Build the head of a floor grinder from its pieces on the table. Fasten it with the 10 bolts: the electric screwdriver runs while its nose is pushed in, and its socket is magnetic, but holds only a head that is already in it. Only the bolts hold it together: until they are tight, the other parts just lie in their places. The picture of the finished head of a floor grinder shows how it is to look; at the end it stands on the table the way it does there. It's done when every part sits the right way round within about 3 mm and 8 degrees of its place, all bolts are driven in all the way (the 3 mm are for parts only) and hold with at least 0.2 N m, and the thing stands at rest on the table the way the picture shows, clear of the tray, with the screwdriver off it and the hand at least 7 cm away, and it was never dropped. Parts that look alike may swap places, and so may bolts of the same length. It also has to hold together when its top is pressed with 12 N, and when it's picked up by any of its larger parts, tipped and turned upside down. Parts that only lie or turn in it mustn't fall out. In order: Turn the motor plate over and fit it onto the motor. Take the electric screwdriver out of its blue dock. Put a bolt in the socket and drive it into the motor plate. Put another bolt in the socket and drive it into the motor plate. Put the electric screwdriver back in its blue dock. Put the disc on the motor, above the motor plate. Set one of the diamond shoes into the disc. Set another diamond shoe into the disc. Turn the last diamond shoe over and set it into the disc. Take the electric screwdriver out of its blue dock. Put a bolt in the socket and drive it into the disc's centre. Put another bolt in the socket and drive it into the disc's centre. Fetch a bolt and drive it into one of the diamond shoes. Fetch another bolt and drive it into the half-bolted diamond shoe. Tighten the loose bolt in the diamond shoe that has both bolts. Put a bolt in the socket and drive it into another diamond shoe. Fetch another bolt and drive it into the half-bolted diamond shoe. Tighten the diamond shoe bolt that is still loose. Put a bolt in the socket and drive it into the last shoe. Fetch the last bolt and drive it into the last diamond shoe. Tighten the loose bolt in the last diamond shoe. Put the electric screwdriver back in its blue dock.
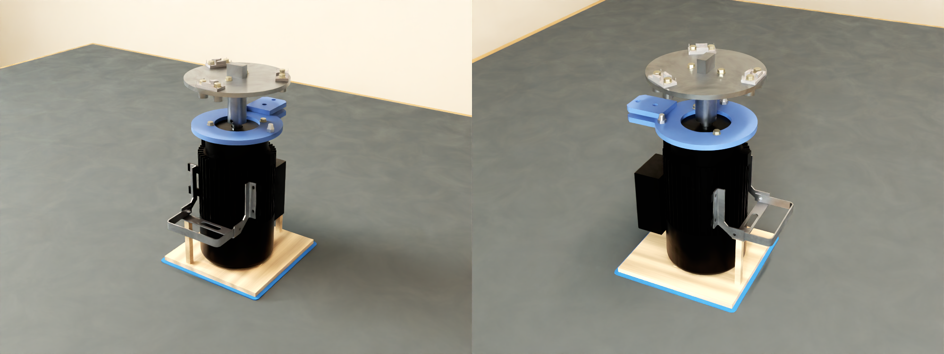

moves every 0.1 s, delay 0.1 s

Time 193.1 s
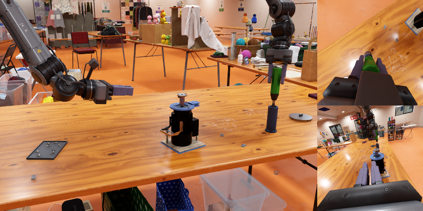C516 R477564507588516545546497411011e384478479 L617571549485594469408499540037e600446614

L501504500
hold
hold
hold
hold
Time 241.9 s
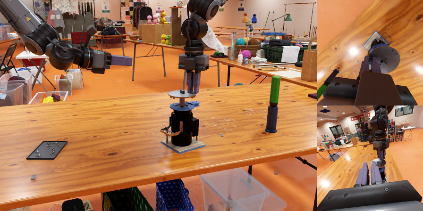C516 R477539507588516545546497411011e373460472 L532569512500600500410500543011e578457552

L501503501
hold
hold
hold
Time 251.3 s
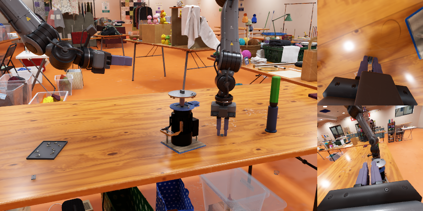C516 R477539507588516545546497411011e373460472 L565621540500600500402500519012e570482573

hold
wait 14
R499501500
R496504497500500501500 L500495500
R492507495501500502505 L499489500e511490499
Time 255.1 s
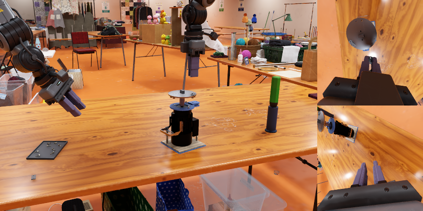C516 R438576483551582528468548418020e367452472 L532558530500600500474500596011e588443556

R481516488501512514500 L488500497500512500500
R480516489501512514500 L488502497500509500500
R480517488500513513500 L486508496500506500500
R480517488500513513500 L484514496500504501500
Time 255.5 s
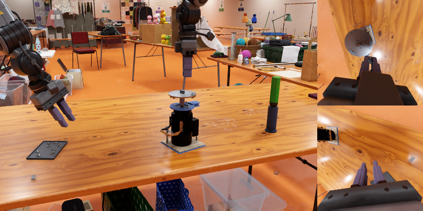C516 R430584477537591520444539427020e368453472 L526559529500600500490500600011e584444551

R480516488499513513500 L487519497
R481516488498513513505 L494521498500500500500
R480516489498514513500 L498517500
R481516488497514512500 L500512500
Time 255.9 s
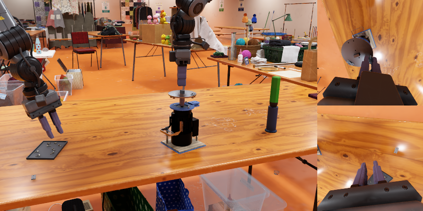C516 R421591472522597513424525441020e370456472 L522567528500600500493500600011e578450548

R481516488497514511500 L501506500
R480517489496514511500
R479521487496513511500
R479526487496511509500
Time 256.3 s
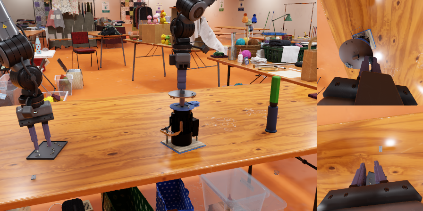C516 R412599466507600504409508458025e373461473 L522569528500600500493500600011e578452549

R484529490498506506500
R489529494499502502500
R495523497499500500503
R498514500
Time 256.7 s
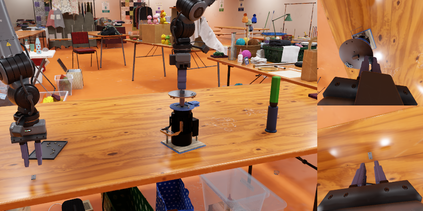C516 R406612462500600502406501466025e380470475 L522569528500600500493500600011e578452549

R500506500
hold
R500500500500500500495
R500500500
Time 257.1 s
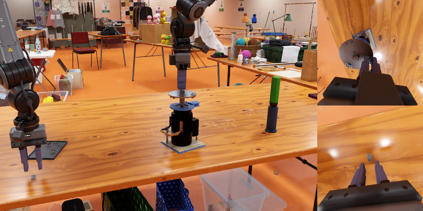C516 R406614462500600501406501466028e383473476 L522569528500600500493500600011e578452549

hold
R500500500500500500505
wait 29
L499502500
L498503500
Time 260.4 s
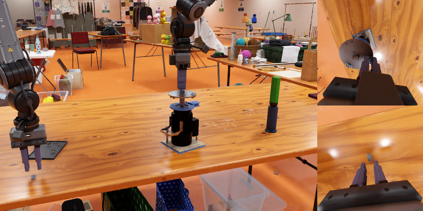C516 R406614462500600501406501466023e383473476 L522569528500600500492500600011e578452549

L498503500
hold
hold
hold
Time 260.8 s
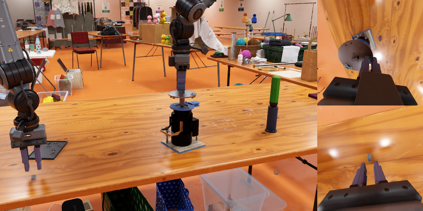C516 R406614462500600501406501466023e383473476 L521570528500600500492500600011e577453548

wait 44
L500500500500500501515
R500503499 L500500500500500501509
R500507499
R500509499
R499510499
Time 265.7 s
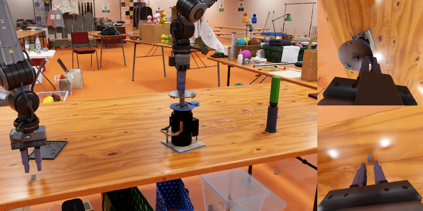C516 R406616462500600501406501466023e384475477 L521570528499600500492500600011e577453549

R499508499
R500505500
R500503500 L500497500
R500502500500500501476 L500493500
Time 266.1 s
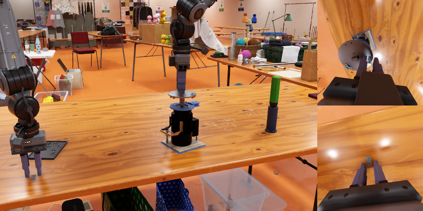C516 R405619462500600501406501466023e387478478 L521570528499600500492500600020e577453549

L500485500
R500500499 L500478500
L500480500
L500486500
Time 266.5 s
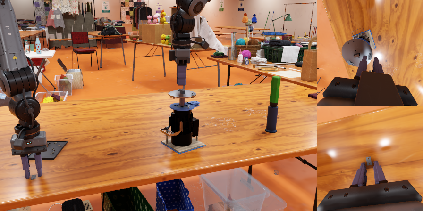C516 R405620461499600501406500466023e388478478 L521564528499600500493500600020e579449549

L499493500
L500497500
hold
hold
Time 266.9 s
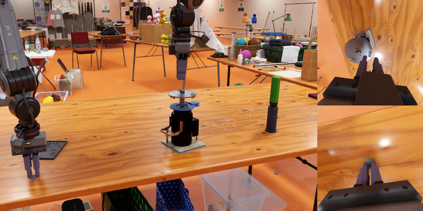C516 R405620461499600501406500466011e388478478 L521560528499600500493500600020e580447549

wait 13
R500499500 L499500499
R500495501 L496499498500499500500
R502489502500500499500 L493497497500498502500
R507482506501500497500e486483491 L490495496499495504500
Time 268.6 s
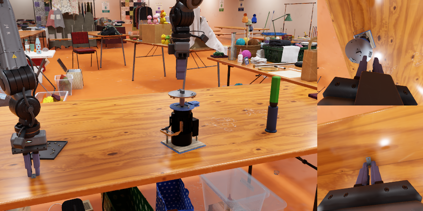C516 R406618462500600501406500466011e387477478 L520559527498600500491500600020e580447548

R513476512502500495500 L489495495498492506500
R517474516503499490500 L488495494498489509500
R520476518504498485500 L488495495499488511500
R521477518505498483500 L487495495499487511500
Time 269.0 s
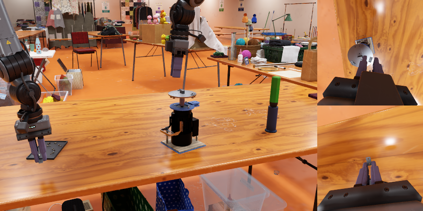C516 R412608467511599505407512465011e379469475 L515557525487599497478500598020e582448552

R521477517505498482500 L487494494499487511504
R520477517505498482500 L486493494500487512500
R519478517505498482500 L487494495500487513500
R520477517505498481500 L487493494501487513497
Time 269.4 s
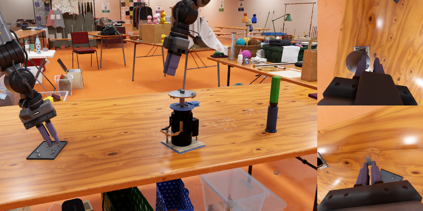C516 R421597475536592512415538464011e370462476 L509554522471595492459495591024e587451559

R520477517504498481500 L487493494502487512500
R519477516504498482500 L487493493502487512500e504505513
R519477517505499482500 L487494495502488513507
R520476516504499482500 L487493495503488513500
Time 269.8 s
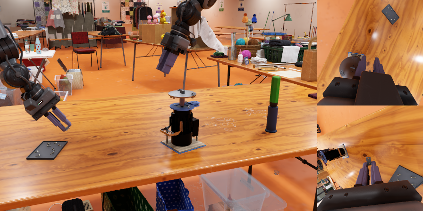C516 R430586483560578520430563465011e365459478 L503551520455589487444483581021e589454566

R519475517504499482500 L486493495504488513500
R518475517504499482500 L486493493503489514500
R518475516504499482500 L487493494504489514500
R519475516504499481500 L488493495505489514500
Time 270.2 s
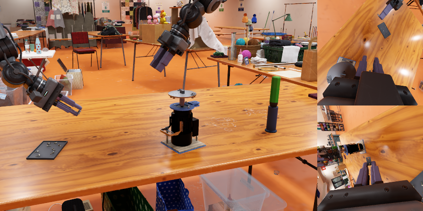C516 R438575490578557525451581468011e363459481 L497548517441579483435466568021e590457572

R518475516503499482500 L488493494505490514504
R517475516503499482500 L487493495506491514500
R518474516504499481500 L487492495506491514500
R517474516504499482500 L487492495507491514500e497508505
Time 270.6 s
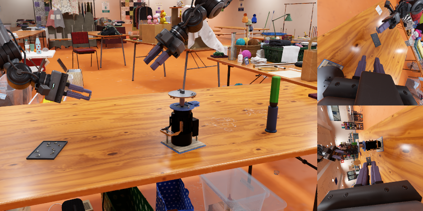C516 R446563497590532529476593472011e362462484 L491545515428566479435447554025e589462577

R516474517503500482500 L487492495507491514500
R516474516503500482500 L487492494507492514500
R516475516504500482500 L488492495508493514503
R516475515504500482500 L488491494508493514500
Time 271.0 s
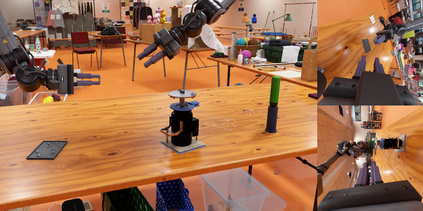C516 R453551504595504530503597477011e363468488 L485542513418552476443428539025e587466580

R515476515503500483500 L487492495508494515500
R514477514502501486500 L487492495508494515500
R514479513502501489500 L488492494509495514496
R511483511502500493500 L487492495508496513500
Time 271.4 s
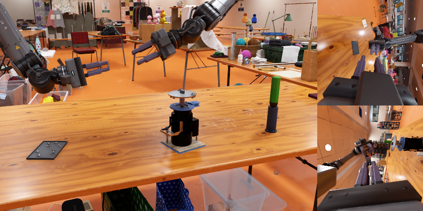C516 R459540511594481529525595481011e365474494 L479538510411536473458412524028e584472582

R508488508501500497500 L486494494507496512500
R504494504500500499500 L480497493505497508500
L475498490502499504500e486510487
L479500492
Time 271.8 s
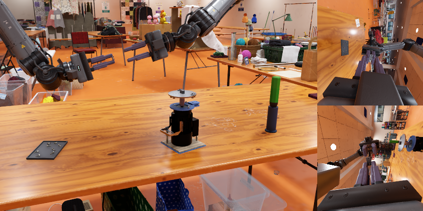C516 R462536514593476529530594482011e366475495 L471535507407525472471405513024e578478581

L488501496
L495501499
L499501499
hold
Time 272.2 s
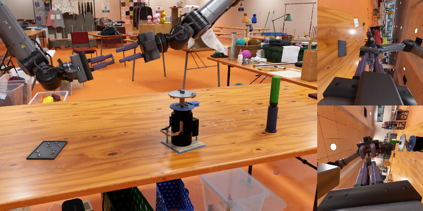C516 R462536514593476529530594482011e366475495 L466536506407524472471405513024e575480578

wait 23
L498501499
L495502499
L493502499500500501500
L494501499
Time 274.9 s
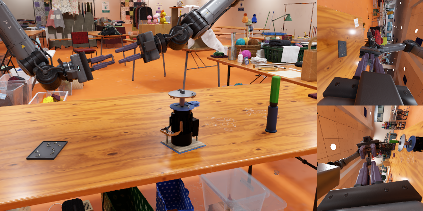C516 R462536514593476529530594482011e366475495 L465536505407524472471405513024e574480577

L495501499
L497501499
L497501499
hold
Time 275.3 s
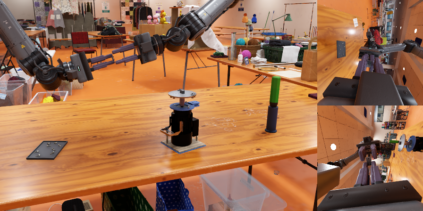C516 R462536514593476529530594482011e366475495 L463537505407523472472405513024e572481576

L499500500
L500500500500500500476
hold
hold
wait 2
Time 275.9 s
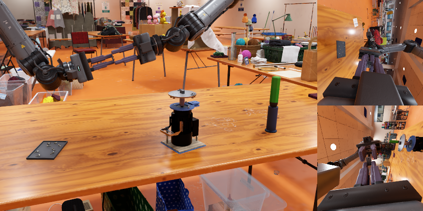C516 R462536514593476529530594482011e366475495 L462537505407523472472405513024e572482576

hold
hold
hold
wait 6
R500500500500500500515
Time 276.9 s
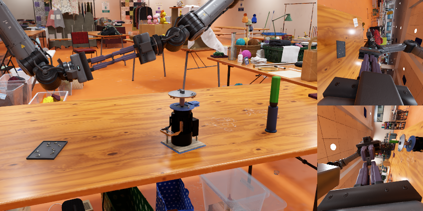C516 R462536514593476529530594482011e366475495 L462537505407523472472405513011e572482576

R500500500500500500513
hold
hold
hold
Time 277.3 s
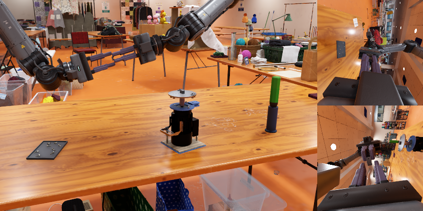C516 R462536514593476529530594482024e366475495 L462537505407524472472405513010e572482576

R497501500
R493502499
R486502496 L503500501
R479501492 L507499502
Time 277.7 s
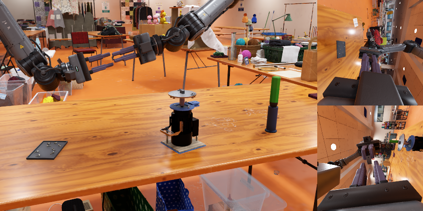C516 R460537513593476529530594482024e365475495 L462537505407523472472405513010e572482576

R479494491 L513501502502499498500
R484483492 L518505502505499494500
R491480494 L520509502507499490500
R495485495 L519510501509498487500
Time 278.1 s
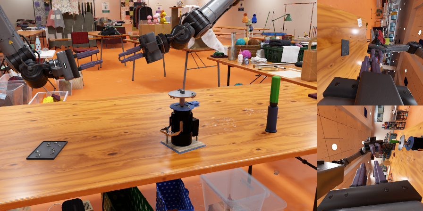C516 R452532510593476529530594482024e360470495 L469538506409531472466406508010e575479578

R498492498 L519511501510498486500e511486493
L519511500511497486500
L519511500511497485500
R500500500 L519511502510497485500
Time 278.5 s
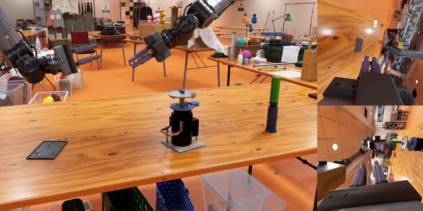C516 R451529509593476529530594482024e358467494 L478544506419553475447416492010e580474576

L520510502510496485500
L520510501510495484500
L519510501509495484500e501488484
L520510501509495485500
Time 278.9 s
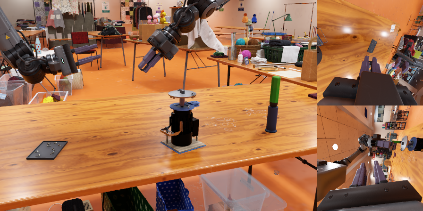C516 R451529509593476529530594482024e358467494 L487548507436574480430433476010e582470571

L521510501509495485500
L520509502509495484500
L520508502508494484500
L520508501508494484500
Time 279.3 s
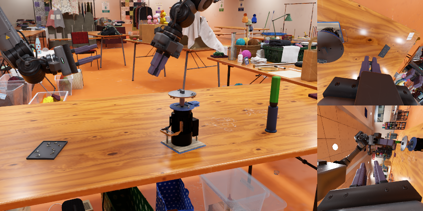C516 R451529509593476529530594482024e359467494 L497552508457589486419455462010e580465564

L520509502508494484500
L520508501507494484500
L520508502506494484500e486494478
L520508502506494484500
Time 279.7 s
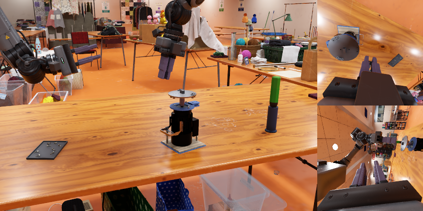C516 R451529509593476529530594482024e359467494 L506556509481598494415480451010e576464556

L518510501505495487500
L516513501503496490500
L513517501502498494500
L507522501501499498500
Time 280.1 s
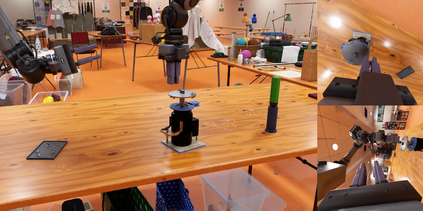C516 R451529509593476529530594482024e359467494 L514561509499600499417499444010e570463549

L503521500
L501515500
L500508500
hold
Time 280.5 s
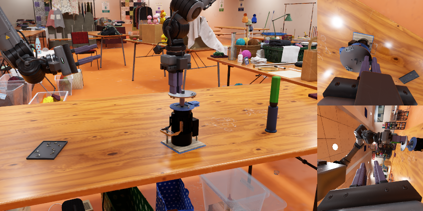C516 R451529509593476529530594482024e359467494 L516569510500600500418500443010e568466550

L500501500
hold
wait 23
L500501500
L500502500499501499500
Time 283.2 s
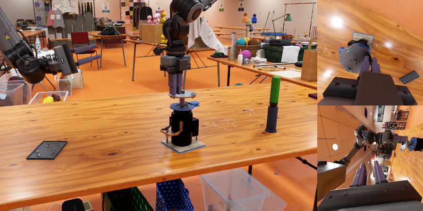C516 R451529509593476529530594482024e359467494 L516569510500600500417499444010e568467550

L500503500
hold
hold
L500500500500501500500
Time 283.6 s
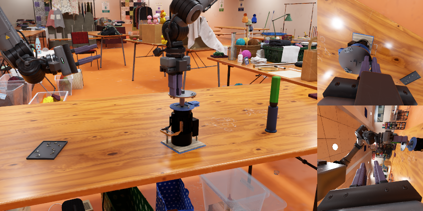C516 R451529509593476529530594482024e359467494 L516570510501600499417500444010e567467550

hold
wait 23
L500500500500500500514
L500500500500500500510
hold
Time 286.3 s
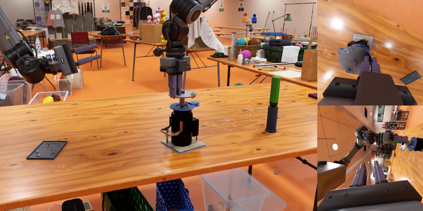C516 R451529509593476529530594482024e359467494 L516570510501600499416500445010e567467550

hold
hold
hold
L500498500
L500493500
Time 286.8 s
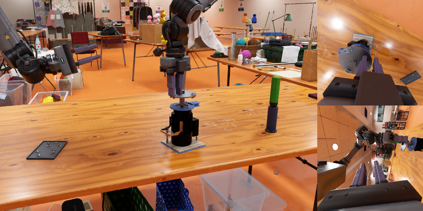C516 R451529509593476529530594482024e359467494 L516570510501600499416500445020e567467550

L502487500500500500503e506492497
L506481502
L514481507500500500506
L526487513499501499500
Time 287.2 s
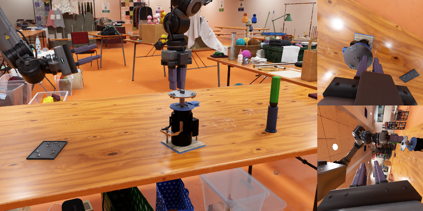C516 R451529509593476529530594482024e358467494 L517563510500600498416499445020e570464549

L537494518497502499504
L544496521496502499500e534486535
L547497523496503498504
L547497524495503498500
